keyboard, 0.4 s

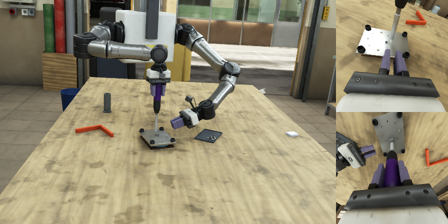R -21 405 1522, 1 100 0, -94 1 -35, 32. L 64 559 1556, -88 35 -33, -35 -1 94, 13. Base. Camera 633, 2 31 95, 100 -6 0

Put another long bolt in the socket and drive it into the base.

R> a2 s2 x32
